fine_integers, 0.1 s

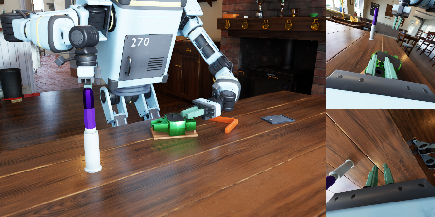R 417 -429 153, 0 0 -100, -90 43 0, 17. L 504 -86 72, 0 -99 -10, -100 0 2, 22. Base. Camera 1346 -773 405, -79 54 -28, 57 82 0
41741,-42916,15317,-16775,26528,14,1681,50352,-8627,7172,12935,-12698,11468,2169,0,0,0

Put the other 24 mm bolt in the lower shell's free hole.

41737,-42920,15308,-16777,26529,19,1681,50329,-8650,7184,12925,-12695,11469,2333,0,-22,-1
